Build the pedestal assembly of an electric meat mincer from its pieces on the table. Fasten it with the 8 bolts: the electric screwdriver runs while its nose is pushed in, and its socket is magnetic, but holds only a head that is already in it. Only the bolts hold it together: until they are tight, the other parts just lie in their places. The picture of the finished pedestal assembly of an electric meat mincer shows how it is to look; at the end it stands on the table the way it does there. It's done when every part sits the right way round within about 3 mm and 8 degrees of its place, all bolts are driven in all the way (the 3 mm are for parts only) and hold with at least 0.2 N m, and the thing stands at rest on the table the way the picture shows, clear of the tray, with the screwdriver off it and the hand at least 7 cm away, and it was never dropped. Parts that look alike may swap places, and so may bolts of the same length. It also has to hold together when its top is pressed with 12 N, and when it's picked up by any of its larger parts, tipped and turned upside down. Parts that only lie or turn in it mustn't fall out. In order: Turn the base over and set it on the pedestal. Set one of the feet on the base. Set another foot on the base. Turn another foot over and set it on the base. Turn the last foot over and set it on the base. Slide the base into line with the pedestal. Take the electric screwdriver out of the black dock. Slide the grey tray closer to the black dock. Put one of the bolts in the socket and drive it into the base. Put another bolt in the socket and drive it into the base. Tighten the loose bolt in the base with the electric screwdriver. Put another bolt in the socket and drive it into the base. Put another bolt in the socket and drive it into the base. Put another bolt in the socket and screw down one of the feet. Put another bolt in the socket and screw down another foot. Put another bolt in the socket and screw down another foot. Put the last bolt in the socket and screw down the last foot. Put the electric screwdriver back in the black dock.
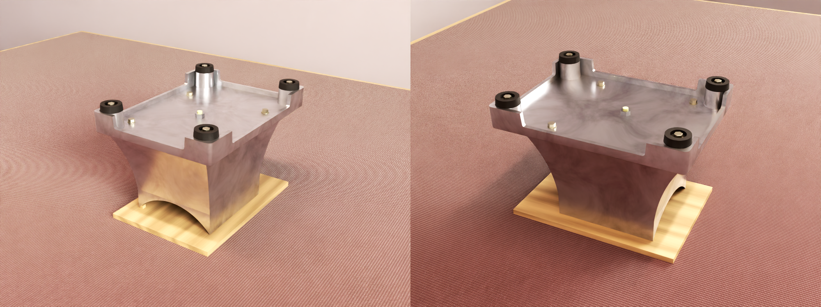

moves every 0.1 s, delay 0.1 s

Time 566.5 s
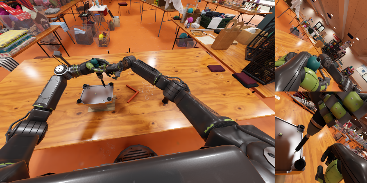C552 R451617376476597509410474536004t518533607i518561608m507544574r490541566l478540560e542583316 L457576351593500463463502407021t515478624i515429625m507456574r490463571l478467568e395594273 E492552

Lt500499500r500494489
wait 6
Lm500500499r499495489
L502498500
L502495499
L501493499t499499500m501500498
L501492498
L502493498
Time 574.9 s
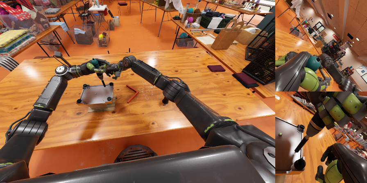C552 R451617376476597509410474536004t518533607i518561608m507544574r490541566l478540560e543583316 L457576351593499463463502407019t515477624i515429625m506456574r491463571l478467568e395594273 E492552

L502501500t499501500
L502501499
L502501499
L502501499
L501501498t500500501m501500498
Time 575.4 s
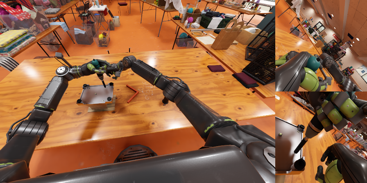C552 R451617376476597509410474536004t518533607i518561608m507544574r490541566l478540560e543583316 L457578352593499463463502407020t515478624i515429625m506456574r491463571l478467568e396595273 E492552

L501502498
L501503498
L501503499m500500498
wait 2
L501502499t501499499
L500503499m499500498r499495489
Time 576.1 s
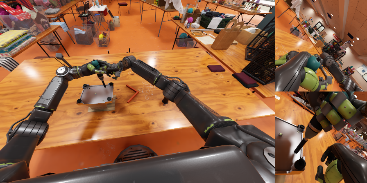C552 R451617376476597509410474536004t518533607i518561608m507544574r490541566l478540560e542583316 L457578351593500463463503407021t515478625i515429625m507456574r491463571l479467568e395595273 E492552

hold
hold
L501502500
hold
L501503500
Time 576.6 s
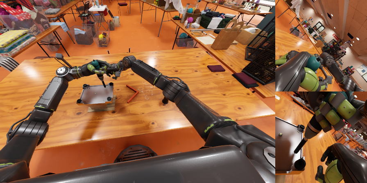C552 R451617376476597509410474536004t518533607i518561608m507544574r490541566l478540560e542583316 L457579351593500463463503407020t515477624i515429625m506456574r490463571l479467568e395595273 E492552

hold
L501504500
Lm500500498
hold
Lt499500501
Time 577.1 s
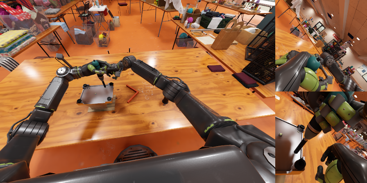C552 R451617376476597509410474536004t518533607i518561608m507544574r490541566l478540560e542583317 L457579352593500463463502407020t515477624i515429625m506456574r490463571l479467568e395595273 E492552

hold
L500503499m501500499
Ll499493483
hold
L501504499
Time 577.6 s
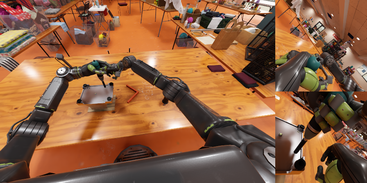C552 R451617376476597509410474536004t518533607i518561608m507544574r490541566l478540560e542583316 L457579351593500463463502407020t515478625i515429625m507456574r490463571l479467568e395595273 E492552

hold
L500504500t500499499l500492484
Lm499500498
hold
L501504500
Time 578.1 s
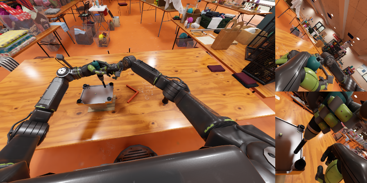C552 R451617376476597510410474536004t518533607i518561608m507544574r490541566l478540560e542583317 L457580351593500463463503407020t515477624i515429625m507457574r491463571l479467568e396595273 E492552

hold
hold
L500504500
L501504500
L501504500t501500500
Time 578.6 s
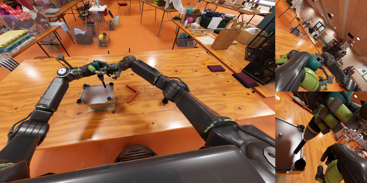C552 R451617376476597509410474536004t518533607i518561608m507544574r490541566l478540560e542583317 L457580352593500463463502407019t515477624i515429625m506456574r490463571l479467568e396596273 E492552

hold
hold
hold
Lt500501500
hold
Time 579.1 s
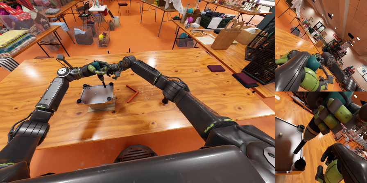C552 R451617376476597509410474536004t518533607i518561608m507544574r490541566l478540560e542583317 L457580352593501463463502407020t516477624i515429625m506456574r490463571l479467568e396596273 E492552

hold
Lm500499499
hold
Lt499500501
hold
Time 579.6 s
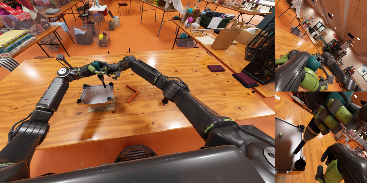C552 R451617376476597509410474536004t518533607i518561608m507544574r490541566l478540560e542583317 L457580352593500463463502407021t516478624i515429625m506456575r490463571l479467568e396596273 E492552

hold
Lt500499500m500500498
Lt500498500
hold
hold
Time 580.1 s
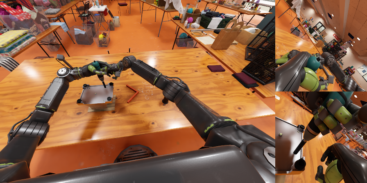C552 R451617376476597509410474536004t518533607i518561608m507544574r490541566l478540560e542583317 L457580352593500463463502407021t515478625i515428625m506456574r490463571l479466569e396596273 E492552

Lt500499499l499493483
hold
hold
Lm501501498
Ll500493483
Lt500501500
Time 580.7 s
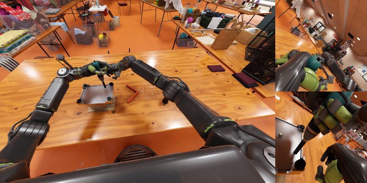C552 R451617376476597509410474536004t518533607i518561608m507544574r490541566l478540560e542583317 L457580352593500463463502407019t515477624i515428625m506456574r490463571l479467568e396596273 E492552

Lm500500498
hold
hold
hold
Lm499500499
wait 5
Lt500501501
Lm500499498
hold
hold
Lt500499500
hold
Lt501498499
hold
hold
hold
hold
Lm501500499l500492483
hold
hold
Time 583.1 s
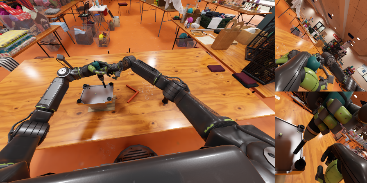C552 R451617376476597509410474536004t518533607i518561608m507544574r490541566l478540560e542583317 L457580352593500463463502407019t516477624i515428625m507456574r491463571l479467568e396596273 E492552

Lt499501500
hold
R504499500
R510500500500502501500 L501499500m499500498
R519500501500504502500 L501496500t500500501
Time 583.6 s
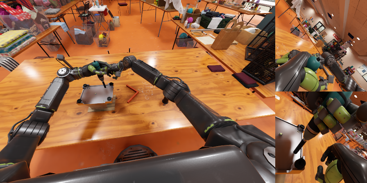C552 R452617376476597510410474536004t518533607i518561608m507544574r490541566l478540560e543583317 L457580352593500463463502407020t515478624i515429625m507456575r491463571l479467568e396596273 E492552

R531500501500506502500e532507499 L501494499
R541500502500507502500 L500491499
R547502502500508503500 L500486498l500493483
R549502501499509504500 L500479497
R549501500499509503500 L502477495502501501500
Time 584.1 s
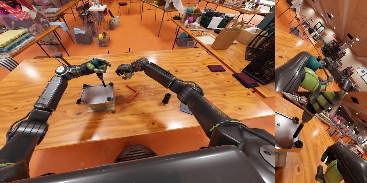C552 R471619377473596513417470547004t518533607i518561608m507544574r490541566l478540560e561587314 L457576351593499463463502407021t515478625i515429625m506456574r490463571l478467568e395595272 E492552

R548499500500509503500 L506476492505502501500
R549499501500509503500 L512478486510504500500
R550500501499509503500 L517481480514506500500t500499499
R550501501499510503500e536499483 L521483476516508500500e504501504
R550502500499510503500 L522485475517508500500
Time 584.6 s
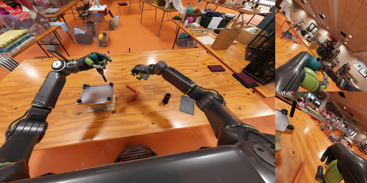C552 R497619379470594517429466561004t518533607i518561608m507544574r490541566l478540560e582591306 L462565344590505457456517412020t515478624i515429625m506456574r490463571l478467568e395594274 E492552

R550501498498511503500 L522489475517507500500
R550502496498512503500 L523494474517507501500
R549503495498513502500 L524497473517507501500t501499500
R549505495497513502500 L526501472517507501500l500492484
R548505494496514502500 L526506471517507502500
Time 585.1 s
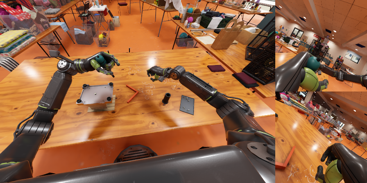C552 R524620378470593521446465577004t518533607i518561608m507544574r490541566l478540560e601590294 L475563331583521449445542428020t515477624i515429625m506456574r490463571l478467568e398597275 E492552

R548505492496514503500 L526510470517507503500
R550504491496515502500 L527515469517507503500m501500498r500495489
R549504489495516502500 L528518468517507503500e508509497
R545505485495517501500 L529519468517507504500t500500501
R542506481495518501500 L529520469516506504500
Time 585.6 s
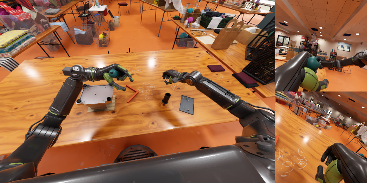C552 R551624374471593522472470591004t518533607i518561608m507544574r490541566l478540560e614586280 L489571315575541448435558451019t516477624i515429625m507456574r491463571l478467568e403603273 E492552

R537505479495518500500 L529522471515506504500m500500498
R533505479494518500500 L527524472515506504500
R530506478494517500500 L525526472514506504500m499500498
R527506477493517499500 L524528472514506504500t499500499
R523506477493518499500 L524528472513506504500
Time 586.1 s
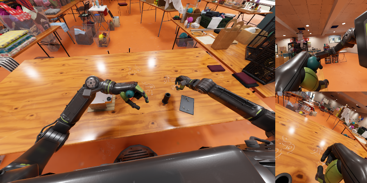C552 R571628363478595520504480598004t518533607i518561608m507544574r490541566l478540560e623579267 L505586300566559453427563476020t515478625i515429625m506456574r491463571l478467568e409609271 E492552

R519507477494518499500e507488491 L522526473512505504500
R517508476494518498500 L520523476511504504500
R515508476494518498500 L516518482509503503500
R513509475494517498500 L509512488507502502500
R511509474494517498500 L504507494504501501500
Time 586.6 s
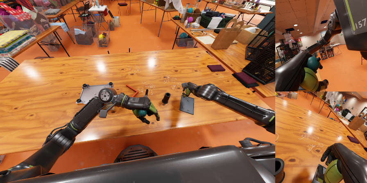C552 R581632350486598515536490593004t518533607i518561608m507544574r490541566l478540560e627573262 L515599288559570460422562494020t515478624i515429625m506456574r491463571l478467568e414613269 E492552

R509508473494518497500 L501502497
R507507473493518497500 Lt501500500
R505507472493517497500
R505508471493517497500 Lm501500499
R505509472494517496500
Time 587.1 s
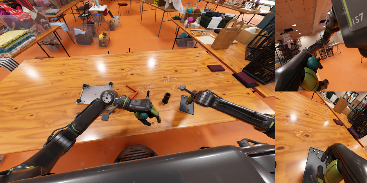C552 R586637336495600507564498576004t518533607i518561608m507544574r490541566l478540560e627574260 L516601287558571461421561495020t515478624i515429625m506456574r491463571l478467568e415614268 E492552

R504509475494515497500
R503507481495512498500
R501503488497507498500 Lr499495489
R500500495499503499500
Lt500499501m499500498
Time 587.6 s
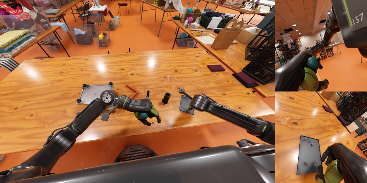C552 R589640326500600500579500561004t518533607i518561608m507544574r490541566l478540560e625580259 L516601287558571461421561495020t515478624i515429625m507456575r490463571l478467568e415614268 E492552

hold
hold
hold
hold
hold
Lt499499499
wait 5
Lm501499498r500494489
hold
Lt501501500
hold
hold
hold
Lm499500498
hold
hold
Lr499495489
hold
hold
Ll499492484
hold
Lt500499501
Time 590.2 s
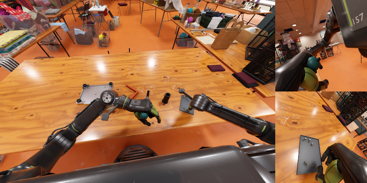C552 R589640326500600500580500561004t518533607i518561608m507544574r490541566l478540560e625580259 L516601287558571461421561495020t515478624i515429625m506456574r490463571l478467568e415614268 E492552

Ll500492484
hold
hold
Lm501500498l500492484
Lt499499499
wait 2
Lm500500498
hold
Lm499500498
hold
R499500500
R497505502500499500500 Lt500501500
R494510505500497500500
R491515509500496499500 Lt501501500
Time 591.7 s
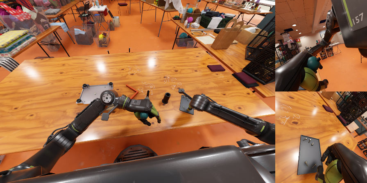C552 R589641326500600500579500561004t518533607i518561608m507544574r490541566l478540560e624582259 L516601287558571461421561495019t514477624i515429625m506456574r490463571l478467568e415614268 E492552

R489517511500496499500 Lt501500500
R492516507500497500500
R496513503
R498510500 Lm501500498
R498507500
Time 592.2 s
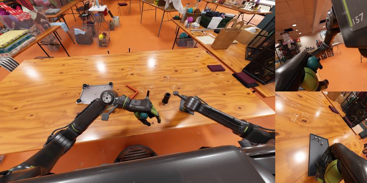C552 R585650330500600499576500565004t518533607i518561608m507544574r490541566l478540560e620590260 L516601287558571461421561495021t515478624i515429625m506456574r490463571l478467568e415614268 E492552

R498504499 Lr500494489
hold
Lt500499500
Rt500499500
Lm499500499
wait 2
Rt500498500
Lt500500501r499495489
hold
Lm500500498
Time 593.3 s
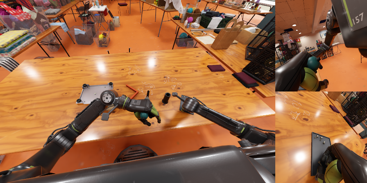C552 R584652331500600500576500565004t518533606i518561608m507544574r490541566l478540560e619592260 L516601287558571461421561495020t515478624i515429625m506456575r491463571l479467568e415614268 E492552

Lt500499500
Rt500499501
Ll499493484
Ri500499500
Rt499499501 Lt499499499
Lm501500498l500492484
hold
hold
Rt500499501i500501500
Lm500500498
hold
Lt501500500
Lm499500498
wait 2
Rt499498501
Lt500501500m500500498
Ll500492484
R500501499
hold
R500502499
Rt500499501
hold
Rt500503500i500497500 Lt500499501m501500498
R499503498t501504498i501496498m500500499r500500499l501500499
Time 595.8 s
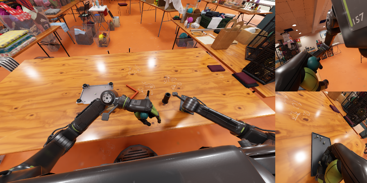C552 R585652331500600500576500565005t517532606i518561608m507544574r490541566l478540560e619592261 L517601287558571461421561495020t515478624i515429625m506457574r490463571l478467568e415614268 E492552

Rt501509496i501492496m500500497r500500497l501500497
Rt501512495i502490495
R500501499m500500497r500500497l500500497
Ri501494498m500500497r500500497 Lm500500498
Rt501509495i501494498m500500497l500500498 Lt500499499
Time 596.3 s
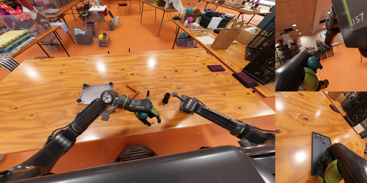C552 R584653331500600500576500565000t518539604i520554604m507544571r490540563l479540557e619592260 L517601287558571461421561495020t515478625i515429625m507456574r490463571l479467568e415614268 E492552

R500502500t501509495i501494499m500500497r500500497l501501498 Lm499500498
Rt501510495i501493499m500500497l501501498
Rm500500497r499500497l500501498
Rt501510494m500500497r499501497l500500498 Lm500499498
Rm500500497l500500498 Lt499500500
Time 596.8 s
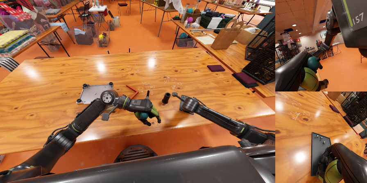C552 R585653331500600500576500565000t518539605i520553605m507544566r490540559l479541553e619592261 L517601287558571461421561495019t515477624i515429625m506457574r490463571l478467568e415614269 E492552

Rm500501498l500501498
Rt502511493r500501499
Rr500502499
Re483529479 Lm500500498
Lt500501500
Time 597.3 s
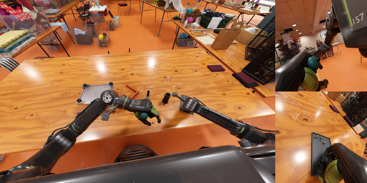C552 R584653331500600500575500566000t518539605i520553605m507545563r490542556l478542551e619592260 L517601287558571461421561495020t514477624i515429625m506456574r490463571l478467568e415614269 E492552

hold
Ri501494498
R499502498 Lt501500500
R499502498499499500500
R499501498
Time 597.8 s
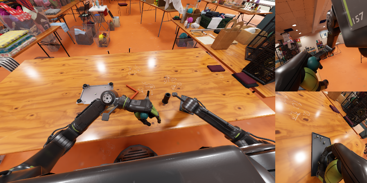C552 R584653331500600500576500566000t518539605i521553605m507545563r490543556l478542551e615599255 L517601287558571461421561495021t515478624i515429625m506456574r490463571l478467568e415614268 E492552

R499500498
R499498499i499495499
R499494499t502511492
R499489500t503513492i500494500
R499485500t503513491
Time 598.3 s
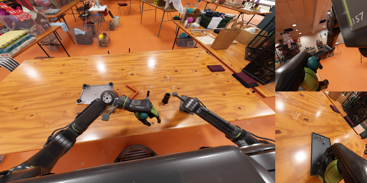C552 R584652331500600499575501566000t518540606i520552604m507545563r490543556l478542551e615599255 L516601287558571461421561495021t515478624i515429625m506456574r490463571l478467568e415614268 E492552

R499483500 Lr500494489
R500477500t502512493i501493497 Lt500499500m501500498
R500469500t501509495i500496499l500500501
R497464501501497501500t500506498i500496499m500500501r500500501
R493463503501493503500t501506497i501495498m500499502r500499502l501499502 Lt500499501
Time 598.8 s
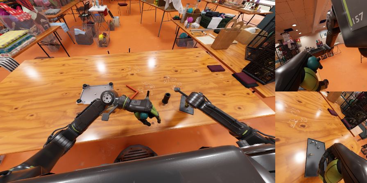C552 R584639331500600499575500567000t518542605i520551606m507545563r490543556l478542551e617596257 L516601287558571461421561495020t515478624i515429625m507456574r491463571l479467568e415614268 E492552

R500503499500501500500t501507496 L499499499500500500500
Rt501508495i501493496
Rt501509495 Lm499500499r499495489
Ri500492496
Rt501510494m500501499r500501499l500500499 Lt499500499
